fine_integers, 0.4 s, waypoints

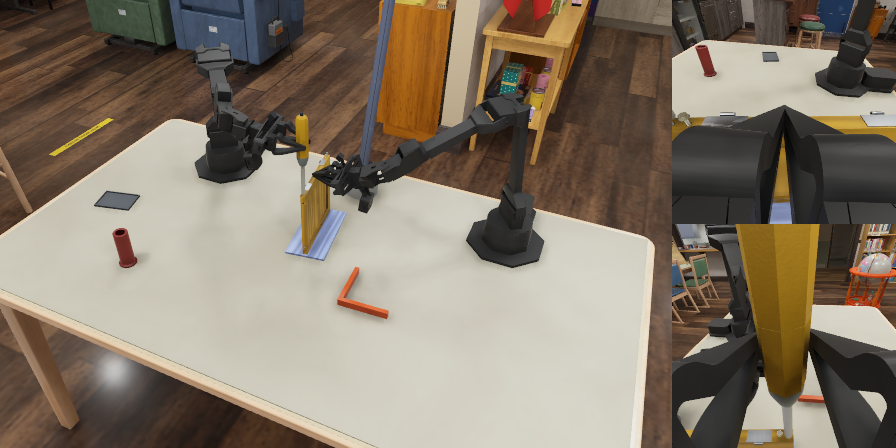R 350 -15 1111, -16 97 -20, 99 16 2, 32. L 270 -21 973, 6 -95 -31, -100 -6 0, 0. Camera 1441 582 1843, -71 -33 -62, -43 90 0
34965,-1525,111101,-12086,-14530,-10161,3238,27015,-2145,97273,14840,-14014,10842,0

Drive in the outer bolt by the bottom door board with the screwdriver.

34920,-1512,110991,-12080,-14512,-10147,2791,27035,-2119,97298,14840,-14014,10842,0
